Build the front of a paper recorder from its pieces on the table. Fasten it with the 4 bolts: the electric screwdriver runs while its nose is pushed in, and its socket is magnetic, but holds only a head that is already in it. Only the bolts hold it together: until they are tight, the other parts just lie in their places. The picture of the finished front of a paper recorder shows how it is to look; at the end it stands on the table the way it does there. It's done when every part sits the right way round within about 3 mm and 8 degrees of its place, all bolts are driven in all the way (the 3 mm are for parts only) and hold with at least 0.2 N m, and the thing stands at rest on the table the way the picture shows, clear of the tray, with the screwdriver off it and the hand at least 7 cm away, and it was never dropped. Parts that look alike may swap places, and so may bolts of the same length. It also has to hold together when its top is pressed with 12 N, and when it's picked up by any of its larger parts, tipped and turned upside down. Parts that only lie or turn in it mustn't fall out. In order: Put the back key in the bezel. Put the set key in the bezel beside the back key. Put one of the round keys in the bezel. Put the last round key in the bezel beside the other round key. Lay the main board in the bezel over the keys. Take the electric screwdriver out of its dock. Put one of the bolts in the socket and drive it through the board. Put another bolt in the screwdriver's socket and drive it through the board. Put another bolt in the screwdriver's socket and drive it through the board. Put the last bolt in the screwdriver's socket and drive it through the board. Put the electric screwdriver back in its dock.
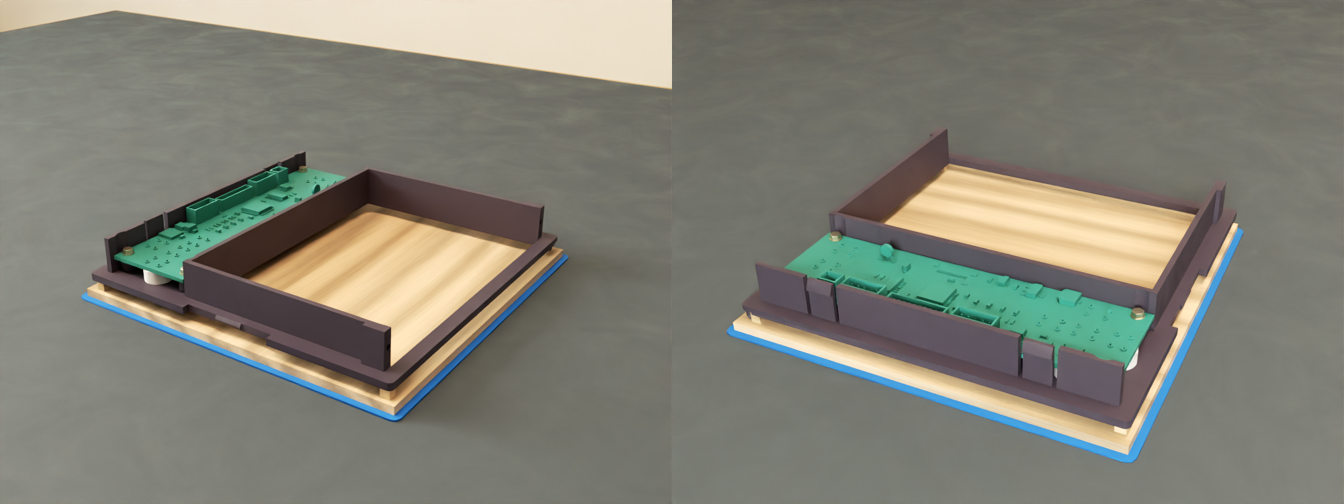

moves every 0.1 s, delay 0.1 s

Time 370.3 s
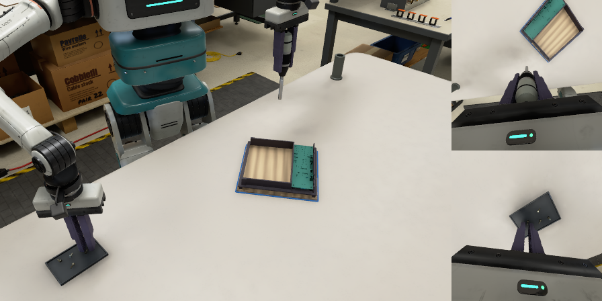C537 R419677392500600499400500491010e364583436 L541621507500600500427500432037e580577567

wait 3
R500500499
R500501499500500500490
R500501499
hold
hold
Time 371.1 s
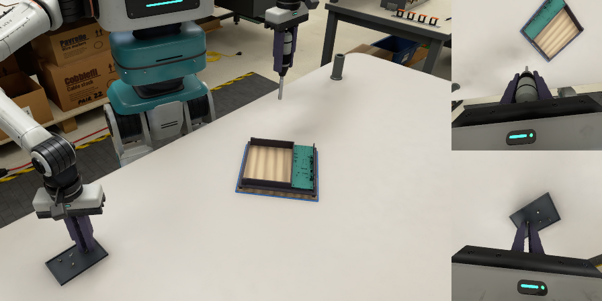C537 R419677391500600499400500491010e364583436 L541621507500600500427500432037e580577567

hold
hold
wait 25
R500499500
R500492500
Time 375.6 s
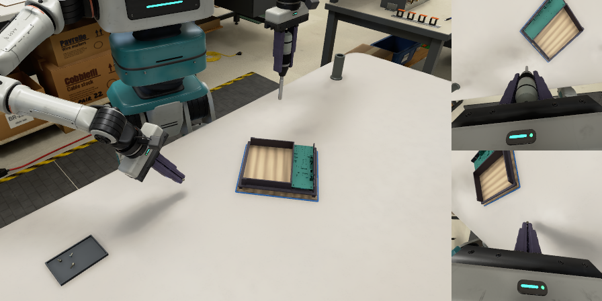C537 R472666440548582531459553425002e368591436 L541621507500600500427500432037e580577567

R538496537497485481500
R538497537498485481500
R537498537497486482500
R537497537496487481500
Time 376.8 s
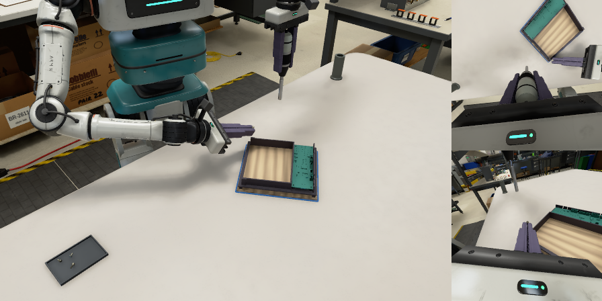C537 R521661489578533553547526416002e393624450 L541620507500600500427500432037e579577567

R533496536493493479500 Le500496503
R531492532494494482500e529520533
R528494528495496488500 Le500498502
R522494519497498494500e521508511
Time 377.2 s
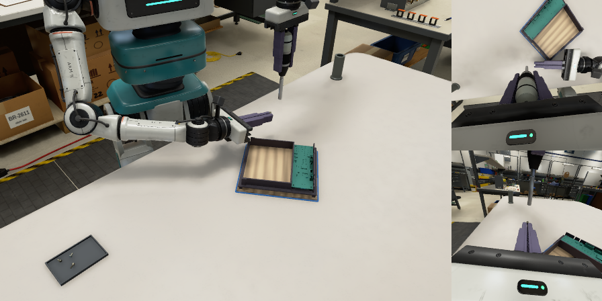C537 R536659504579517559559503419002e406635465 L541621507500600500427500432037e580577567

R515492512 Le500496502
R507497506e506503498
Le500496503
Le500496503
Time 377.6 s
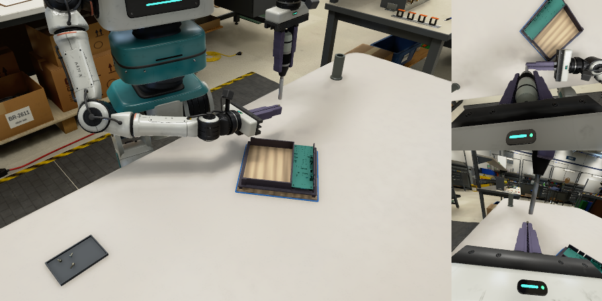C537 R541657509579515560560500420002e413636468 L541621507500600500427500432037e580577567

R500498499500500499500e500499499
Le500498502
Re499505497
Le500496502
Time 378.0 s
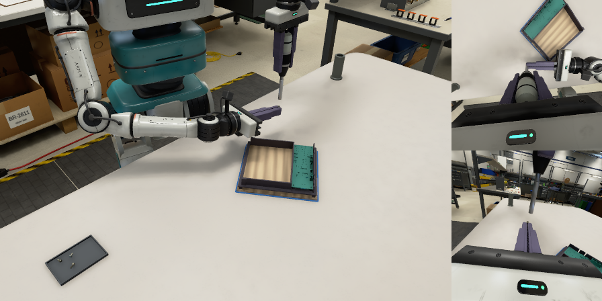C537 R541656508579514559560499420002e413636469 L541620507500600500427500432037e579577567

Re499504497
Le500496502
Re499504497
Le500495503
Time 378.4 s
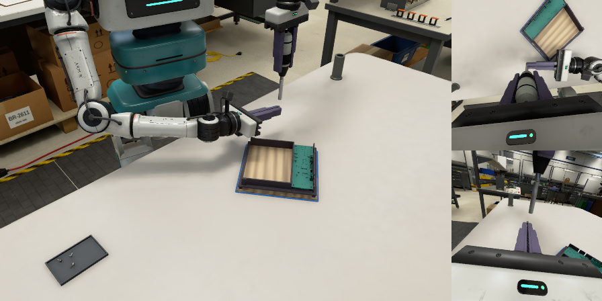C537 R541656509579514559560499420002e413636468 L541621507500600500427500432037e580577567

hold
hold
hold
hold
hold
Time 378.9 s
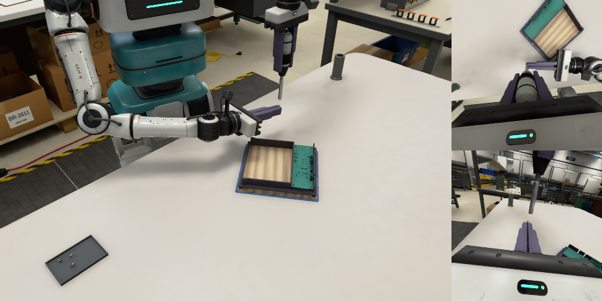C537 R541656509579515559560499420002e413637468 L541621507500600500427500432037e580577567

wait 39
R500498500
R500494499
R500490498
R500489498
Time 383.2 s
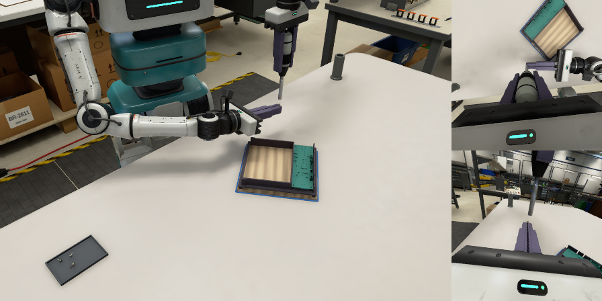C537 R541654508579515559560499420002e413636467 L541621507500600500427500432037e580577567

R500489499
R500491499
R500493499
R501495499
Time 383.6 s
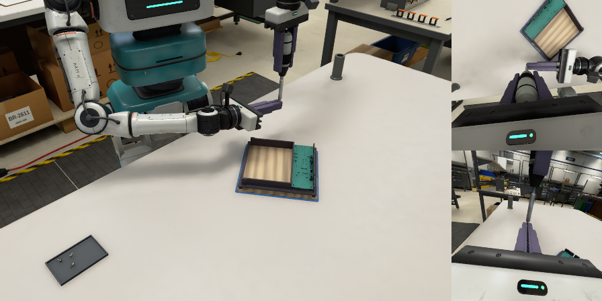C537 R541650508579515559560499420002e413635464 L541621507500600500427500432037e580577567

R500496500
R500498500
hold
hold
hold
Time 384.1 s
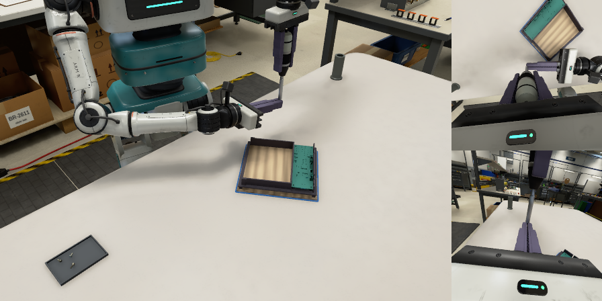C537 R542649507579515559560499420002e413634463 L541620507500600500427500432037e580577567

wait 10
R500499500500500500514
R500499500500500500510
hold
hold
hold
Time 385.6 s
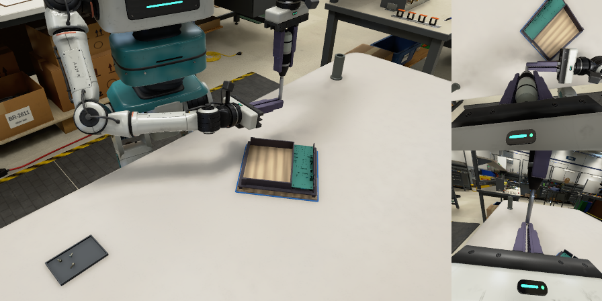C537 R542649507579515559560499420015e413634463 L541621507500600500427500432037e580577567

hold
hold
hold
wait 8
R498501499
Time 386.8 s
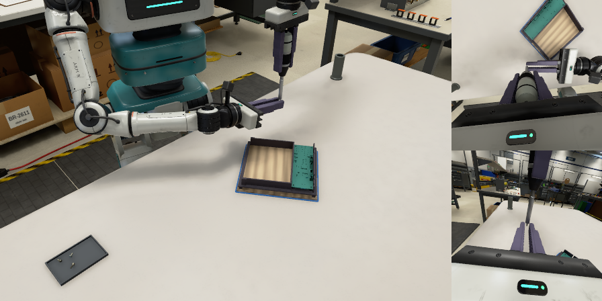C537 R542649508579515559560499420012e413634463 L541621507500600500427500432037e580577567

R494504496
R491505494
R491504493
R494503496
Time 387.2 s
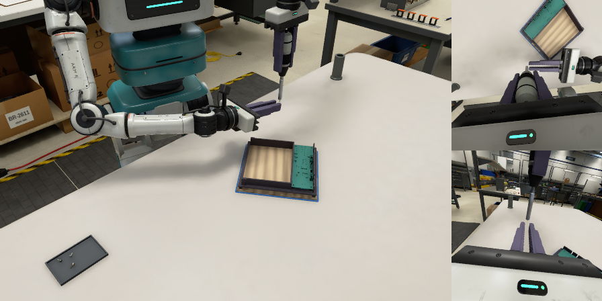C537 R539651506579515559560499420012e410634463 L541621507500600500427500432037e580577567

R497502498
hold
hold
hold
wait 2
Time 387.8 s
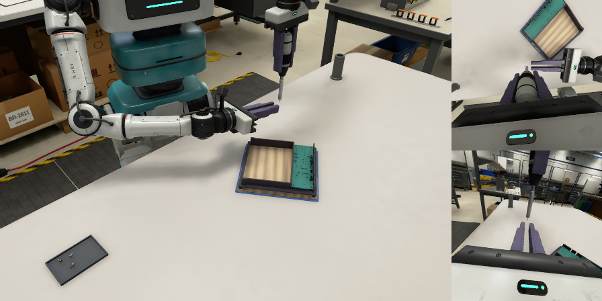C537 R538651505579515559560499420012e409635463 L541621507500600500427500432037e580577567

hold
hold
hold
hold
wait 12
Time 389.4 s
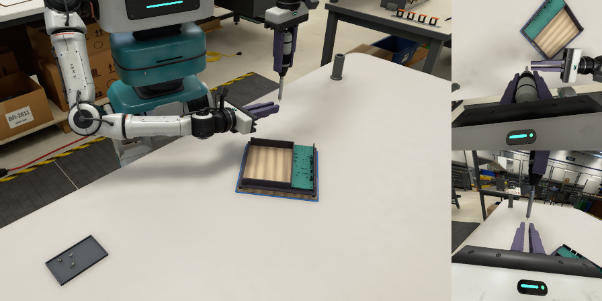C537 R538651505579515559560499420012e409635463 L541621507500600500427500432037e580577567

hold
hold
hold
hold
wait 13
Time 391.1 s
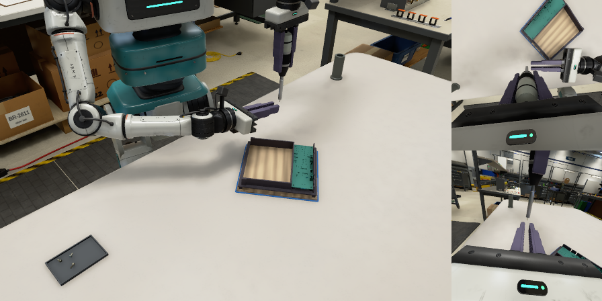C537 R538651505579515559560499420012e409635463 L541621507500600500427500432037e580577567

hold
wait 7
R499500499
R493500495
R487500487499500501500
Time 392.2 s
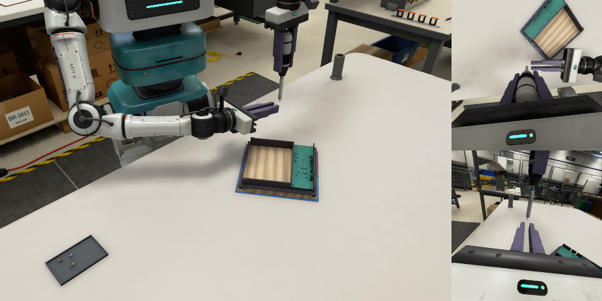C537 R537651504579515559560499420012e408635463 L541621507500600500427500432037e580577567

R487501474495500504500
R489503463491500508500 L500499499500499500500
R492506456488500510500 L501500490500496500500e501499493
R493507453487500511496e501468469 L502502479500493500500
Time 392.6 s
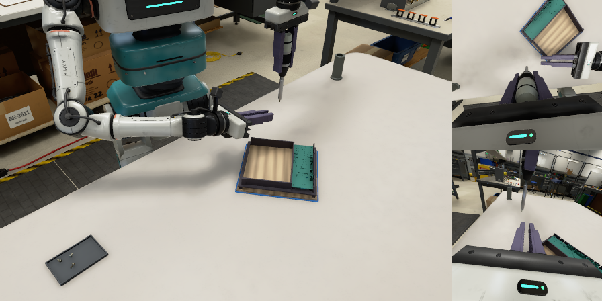C537 R532652492577527557560497420012e404629455 L541621506500600500428500431037e580577567

R493506450486500512500 L502505467500489500500e501504469
R492506449486500512500 L501506457500485500500e500498463
R493504450486501512504 L502505451499483499500e497492460
R493505452486501512495e509471483 L502506450499482499500e495493460
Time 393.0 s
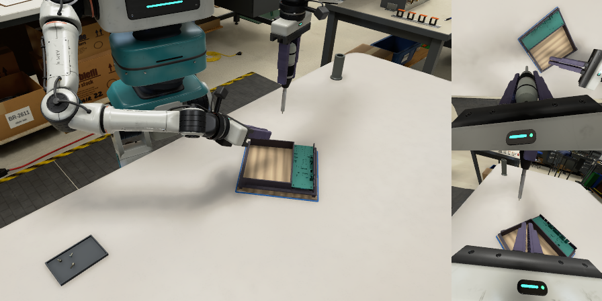C537 R529655470571551549561491421006e405615443 L542623490500600501442500419037e580578554

R492505452486500512500 L502507449499482500500
R491506451487500512500 L502507449499482500500
R493506455488500511500 L501507450498482499500
R494509463489500509500 L501508451498482499500
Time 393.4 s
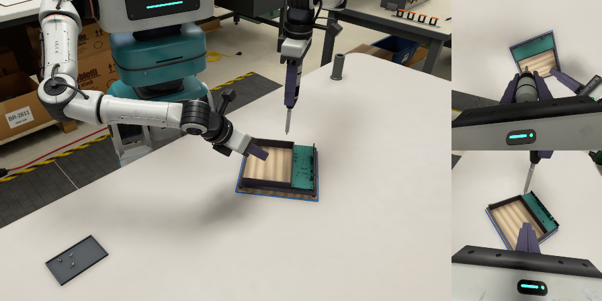C537 R525658447558573535563486424000e411601436 L543627466500600501469501405037e574577531

R497514477493500505500 L502508450499482499500
R499518490497501502500 L503508449499482499500e480498463
R499516498 L503508452499484499500
R500511500 L502508458498486499500
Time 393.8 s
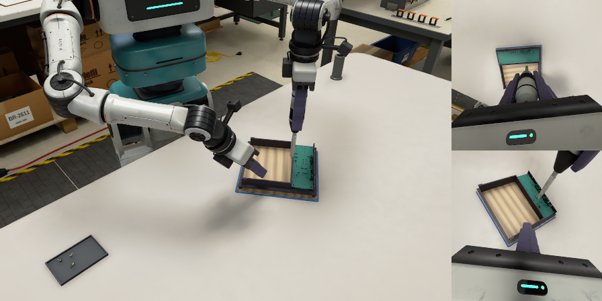C537 R524664440555578530563485424000e414601436 L544631447501600501493501400037e568578518

R500507500499500500500 L501513473498490500500
R500506501 L501518487499495500500
R500506501 L501516496
R500507501 L499511499
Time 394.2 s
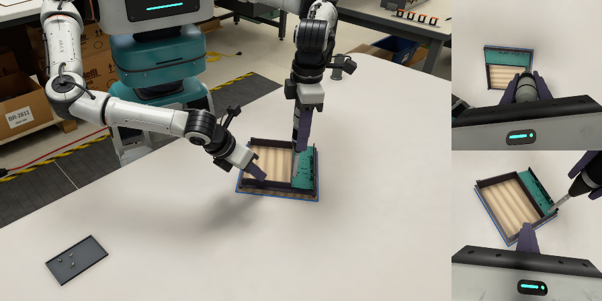C537 R524666440555578529563484424000e414602437 L544638437501600501505501400037e561579509

R500507501 L499508500
L500506500
hold
hold
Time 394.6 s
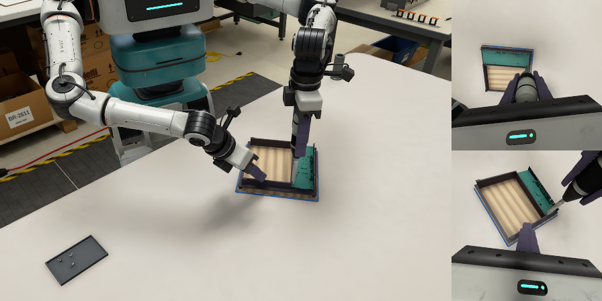C537 R524667440555578530563484424000e414603437 L544641437501600500505500400037e561582509

hold
hold
hold
hold
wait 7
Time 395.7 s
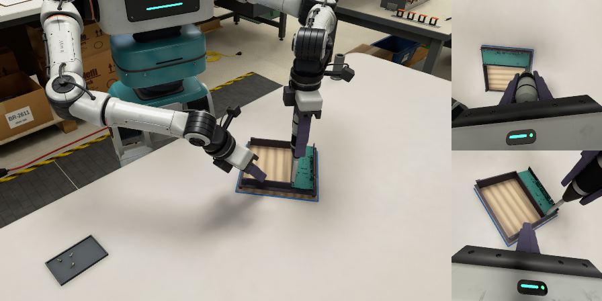C537 R524667440555578530563484424000e414603437 L544641437501600500505500400037e561582510

hold
hold
hold
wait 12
L501500500
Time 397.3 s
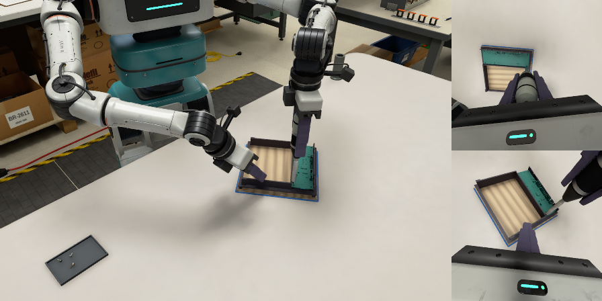C537 R524667440555578530563484424000e414603437 L544641437501600500505500400037e561582510

L501502500
L501503500
L501503501
L501503501
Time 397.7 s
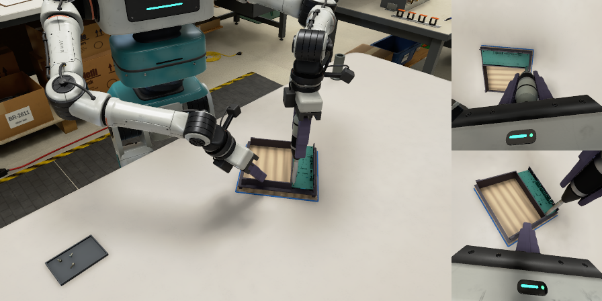C537 R524667440555578530563484424000e414603437 L544642437501600500505500400037e561582510

L500503500
L501502499
hold
L502502500
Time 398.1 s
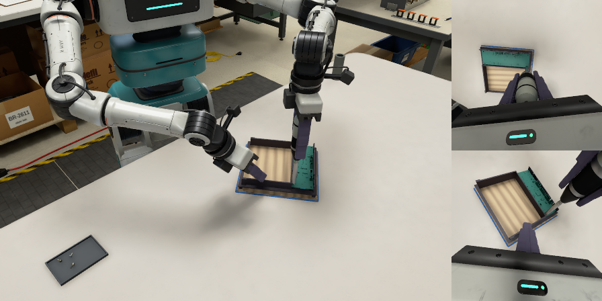C537 R524667440555578529563484424000e414603437 L544643437501600501505501400037e561583510

hold
L502503500
hold
L500504500
hold
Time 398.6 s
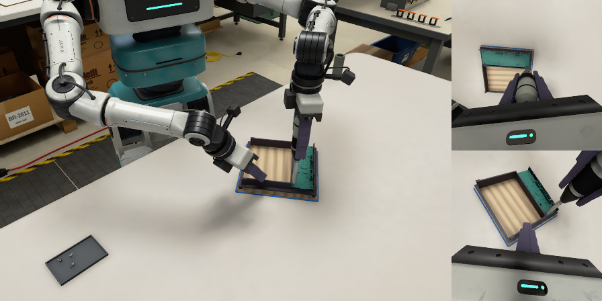C537 R524667440555578529563484424000e414603437 L544643437500600500505500400037e561583510

hold
hold
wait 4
L501502499
L501500499
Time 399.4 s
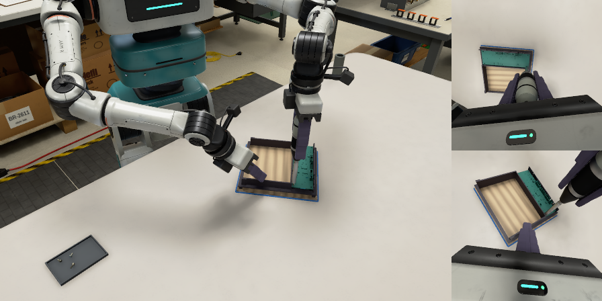C537 R524667440555578529563484424000e414603437 L544643437501600500505500400037e561583510

L501499499
L500501499
L500502500
L501502499
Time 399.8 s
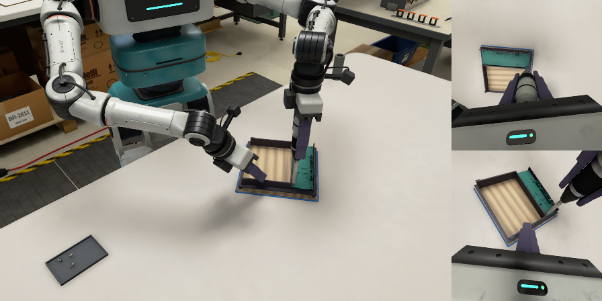C537 R524667440555578529563484424000e414603437 L544643437501600501505501400037e561583510

L502502499
L503502499
hold
L501503500
